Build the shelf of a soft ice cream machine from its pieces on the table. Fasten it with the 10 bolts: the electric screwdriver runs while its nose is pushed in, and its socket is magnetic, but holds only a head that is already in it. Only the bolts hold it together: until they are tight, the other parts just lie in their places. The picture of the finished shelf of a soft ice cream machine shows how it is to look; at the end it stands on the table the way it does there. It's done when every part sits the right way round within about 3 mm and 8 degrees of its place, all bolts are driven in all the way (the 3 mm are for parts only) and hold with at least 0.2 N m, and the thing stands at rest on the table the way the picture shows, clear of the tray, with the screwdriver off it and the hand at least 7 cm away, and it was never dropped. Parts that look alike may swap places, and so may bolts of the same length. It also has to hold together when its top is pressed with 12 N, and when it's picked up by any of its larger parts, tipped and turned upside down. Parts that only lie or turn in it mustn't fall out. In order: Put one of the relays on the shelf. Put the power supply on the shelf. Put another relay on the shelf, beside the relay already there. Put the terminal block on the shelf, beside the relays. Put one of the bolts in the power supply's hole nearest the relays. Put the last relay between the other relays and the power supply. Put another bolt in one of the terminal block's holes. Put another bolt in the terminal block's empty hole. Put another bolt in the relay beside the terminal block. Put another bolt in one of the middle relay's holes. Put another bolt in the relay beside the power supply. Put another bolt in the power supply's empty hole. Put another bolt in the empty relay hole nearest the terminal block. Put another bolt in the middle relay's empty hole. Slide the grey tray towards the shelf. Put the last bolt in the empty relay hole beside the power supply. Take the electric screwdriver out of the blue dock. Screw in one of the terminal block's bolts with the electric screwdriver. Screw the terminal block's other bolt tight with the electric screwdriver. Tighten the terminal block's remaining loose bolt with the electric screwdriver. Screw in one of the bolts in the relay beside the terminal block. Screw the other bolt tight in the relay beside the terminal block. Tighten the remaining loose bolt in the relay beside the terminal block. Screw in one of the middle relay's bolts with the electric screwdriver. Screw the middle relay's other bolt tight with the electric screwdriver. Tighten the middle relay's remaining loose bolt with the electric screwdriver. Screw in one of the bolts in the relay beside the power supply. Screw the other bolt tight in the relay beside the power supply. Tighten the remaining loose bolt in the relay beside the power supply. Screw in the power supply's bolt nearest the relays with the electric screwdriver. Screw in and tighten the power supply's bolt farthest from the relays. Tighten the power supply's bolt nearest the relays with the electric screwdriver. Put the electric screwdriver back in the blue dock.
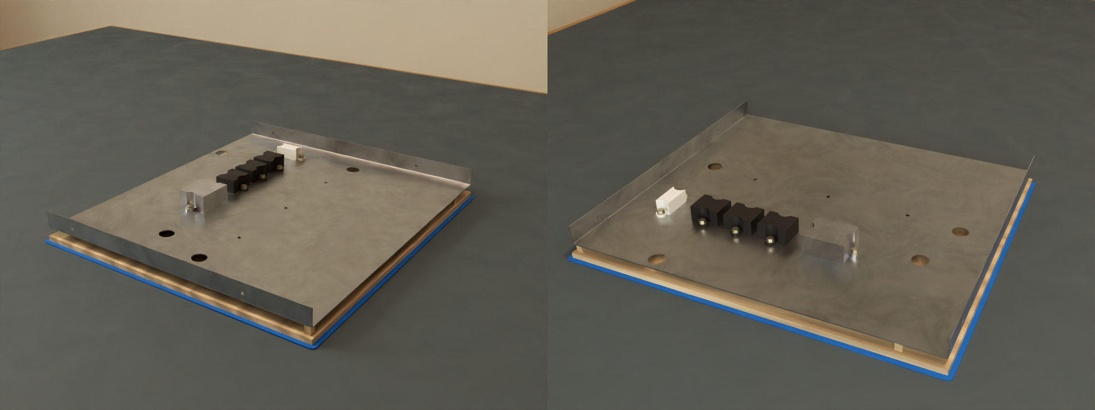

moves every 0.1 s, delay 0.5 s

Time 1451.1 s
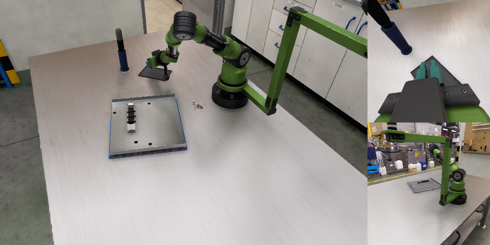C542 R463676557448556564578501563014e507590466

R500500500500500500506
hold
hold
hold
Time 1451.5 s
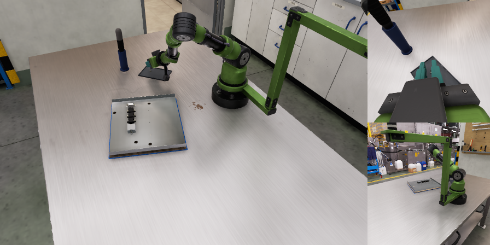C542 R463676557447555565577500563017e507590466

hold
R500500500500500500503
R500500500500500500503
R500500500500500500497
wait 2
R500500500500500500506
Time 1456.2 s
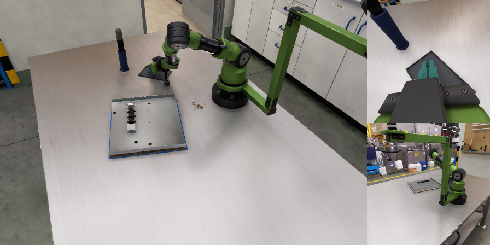C542 R463684557447555565577500563006e501597466

R493485456488488487500
R492486453488487486500
R492488451488486485500
R492491452489486484500
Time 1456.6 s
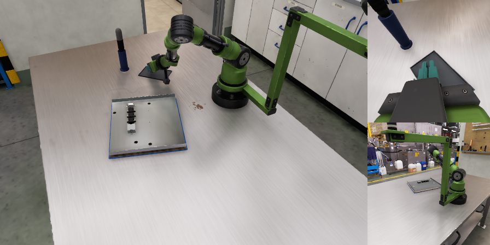C542 R463681555447557562576500565006e505592466

R491492453491486484500
R491493452491486484500
R492496450491485483500
R493498448492485482500
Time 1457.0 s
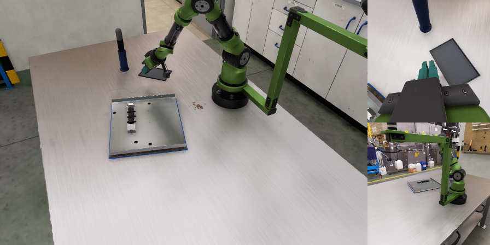C542 R460674537449575542563499577006e522571477

R493500448493486481500
R492502449494486481500
R492503451495486481500
R493504453496487481500
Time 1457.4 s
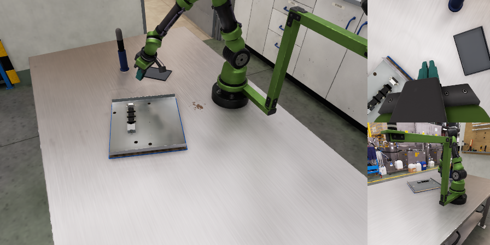C542 R456671516463590521546498589006e530562494

R494505453497487481500
R494507453498487482500
R493509454499487482500
R493510456500487483500
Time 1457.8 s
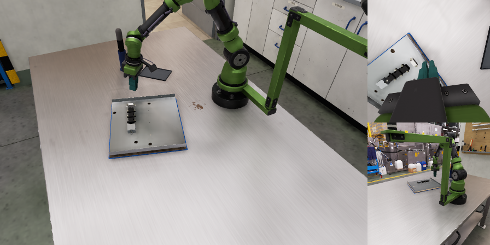C542 R452671492490599504522498598006e522566495

R494510459500488484500
R495510466500491487500
R497511480500495492500
R499509492
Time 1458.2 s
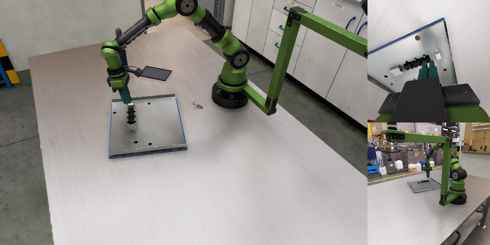C542 R448673471517598501502499600006e507578489

R499504498500500499500
hold
hold
hold
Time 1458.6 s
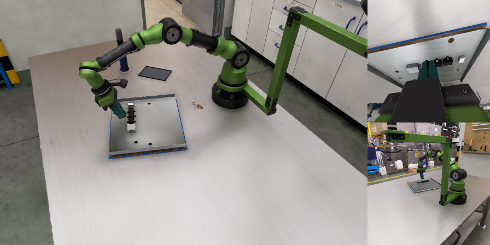C542 R446678455538592506486500599006e494599479

hold
hold
hold
hold
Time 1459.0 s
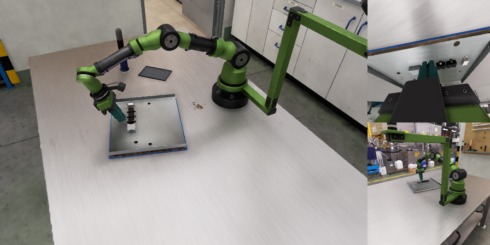C542 R445679454540592506485500599006e492604477

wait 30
R501501501500500501500
R503504501500500503500
R505506501499500504500
R505506500499500503500
R503505500500500502500
R501505500500500502500
R500504500500500502500
hold
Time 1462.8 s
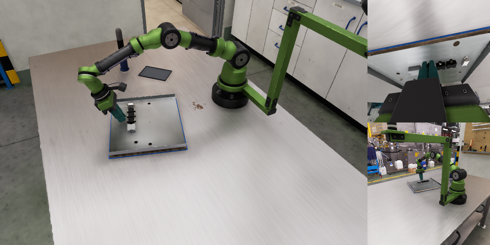C542 R446680455538592506485500599006e493602478

hold
hold
hold
hold
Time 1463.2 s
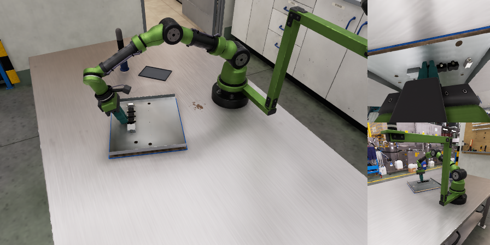C542 R447682455534594505485500599006e495598478

hold
hold
hold
hold
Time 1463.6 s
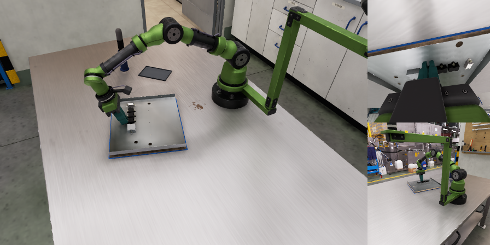C542 R447683455533594505485500599006e495598478

hold
hold
hold
hold
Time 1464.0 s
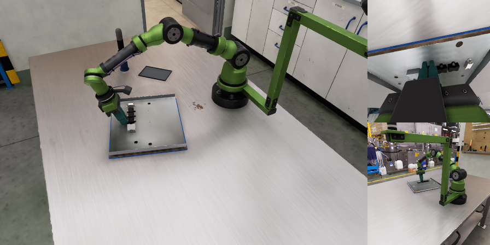C542 R447683455533594505485500599006e495598478

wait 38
R499500500500500500505
hold
hold
hold
hold
R500497500
R500492500
R498485504499500501500
R496481509499500502500
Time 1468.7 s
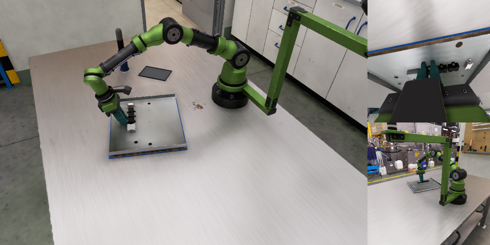C542 R447683455533594505485500599011e495598478

R493480514500500503500
R490481517500500503540
R491485516500500503540
R493490512500500502540
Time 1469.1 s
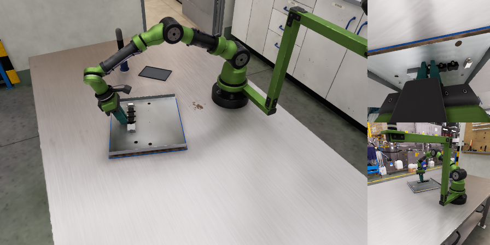C542 R447682455533594505485500599011e495598478

R496495507500500501540
R499498502500500500540
R500500500500500500526
hold
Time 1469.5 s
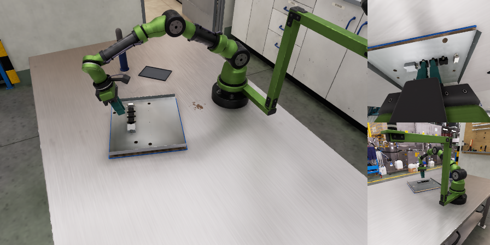C542 R444673460529595505485500599011e497593481

hold
hold
hold
hold
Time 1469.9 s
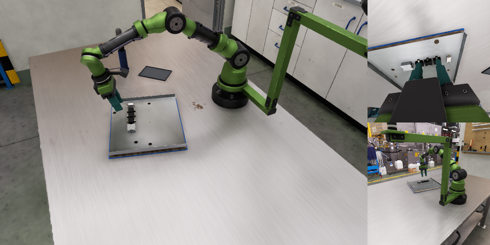C542 R442670464528596504485500599044e497591483

hold
hold
hold
hold
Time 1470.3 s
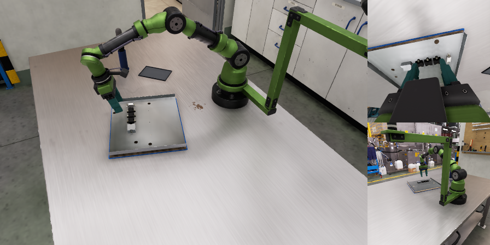C542 R442670464528596504485500599056e497591483

hold
hold
hold
hold
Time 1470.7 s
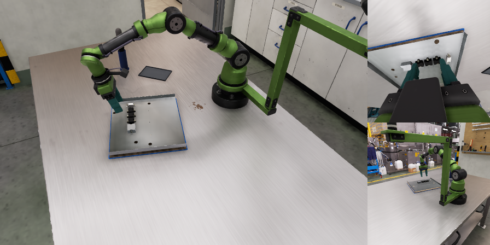C542 R442670464528596504485500599056e497591483

hold
hold
hold
hold
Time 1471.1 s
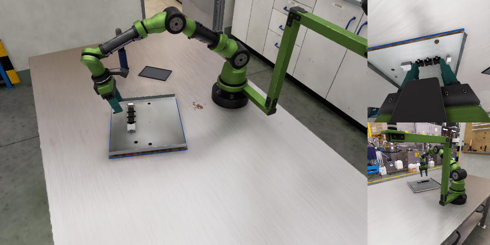C542 R442670464528596504485500599056e497591483

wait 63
R500499500
R500495502
R499488505
R497481515499502502500
R495476527499504503500
R495473536500505504500
R494471539500506504500
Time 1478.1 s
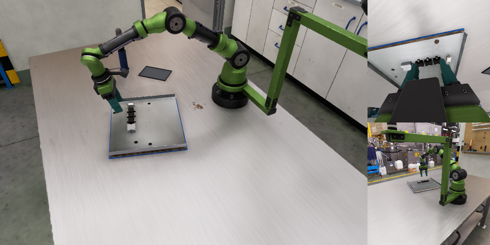C542 R442670464528596504485500599056e497591483

R494472540500506504500
R494473541500506504500
R495475542500506505500
R494476544500506505500
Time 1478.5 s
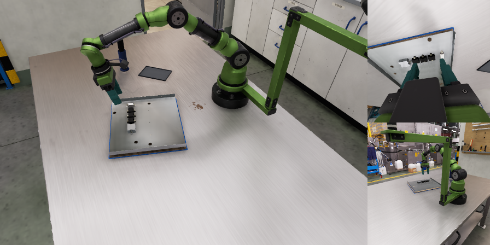C542 R441663470525597503488500599056e500587487

R494478544500506505500
R494479544500506505500
R493480545501506505500
R493481546501506505500
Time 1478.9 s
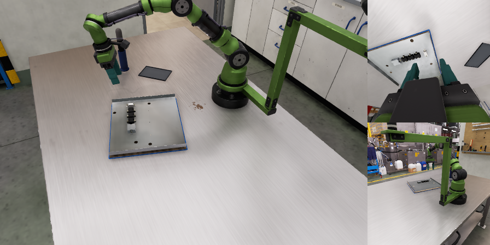C542 R439650487519598501497500600056e504580495

R494483547501506505500
R494484547501507505500
R494485547501507505500
R494486547501507505500
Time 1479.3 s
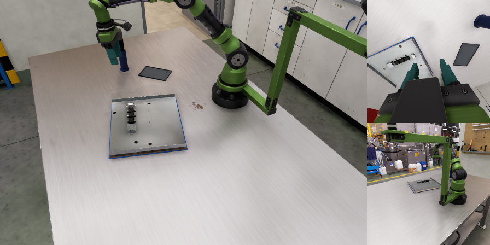C542 R437640507511599499506500600056e508576502

R493489548501507505500
R493492548501507505500
R493495547501506505500
R493497544502506505500
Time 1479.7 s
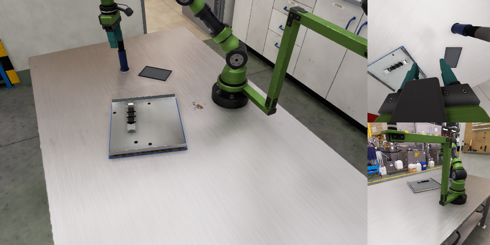C542 R434633527504600500516500599056e508576509

R495498534502505504500
R497498522501503503500
R498499511
R499500504
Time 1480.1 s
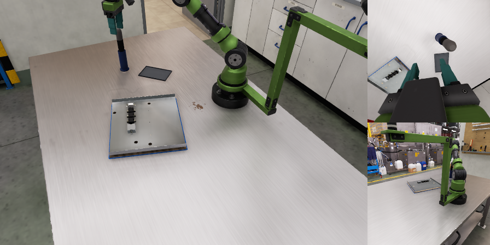C542 R432628548496600501526500597056e505581518

hold
hold
hold
hold
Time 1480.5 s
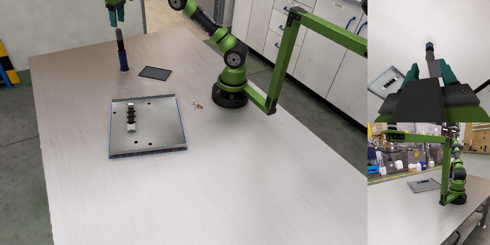C542 R430626563491600503533500595056e503587526

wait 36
R500501500
R500505499
R499510499499500499500
R499519499499500498500
R499527500499500497500
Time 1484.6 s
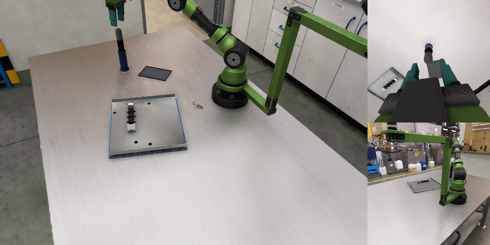C542 R430626564490599503533500594056e502588527

R499530499499500497500
R500532499499500496500
R500532499499500496500
R500531499499500497500
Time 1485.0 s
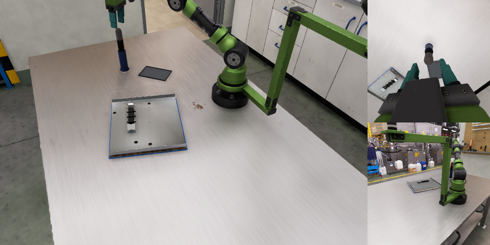C542 R429630563491600503533500594056e502588527

R500525500499500498500
R500517500
R500511501500500499500
R500508500
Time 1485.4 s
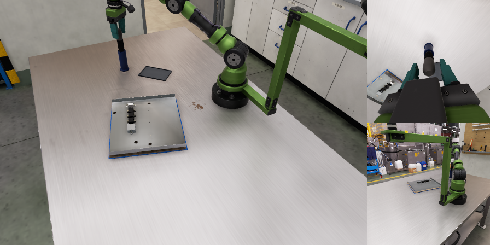C542 R429643563497600501533500594056e500590527

R500504500
hold
hold
R500501500500500500460
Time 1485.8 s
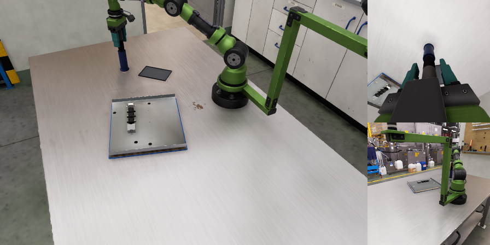C542 R429652563499600500533500594056e499593527

R500501500500500500460
R500501500500500500460
R500501500500500500460
R500501500500500500463
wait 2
